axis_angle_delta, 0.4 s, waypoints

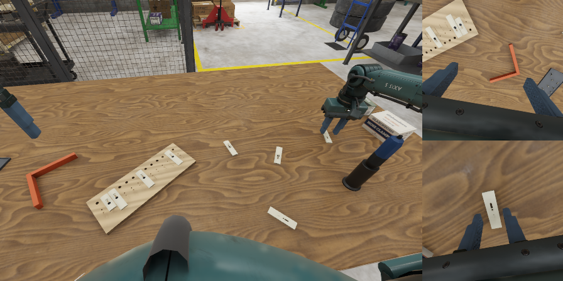R 521 -517 30, 0 0 -100, 28 96 0, 34. L 420 339 244, 0 0 -100, 0 100 0, 110. Base. Camera 109 -13 485, 68 -12 -72, -17 -99 0

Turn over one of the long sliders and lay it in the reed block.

right position: -0.1 0.0 -1.5; rotation: -0.24 -0.09 0.97 0.8
left position: 0.0 0.0 0.0; rotation: -0.92 -0.29 -0.25 0.5
base: -0.1 0.0 0.0
